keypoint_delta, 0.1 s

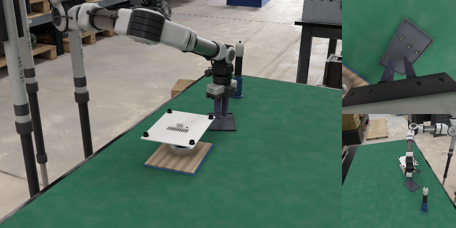R 173 629 1425, 0 100 0, 73 0 68, 26. Base. Camera 670, 0 40 92, 100 1 0

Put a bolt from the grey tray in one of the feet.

R500500510516500489485500511 B500500500
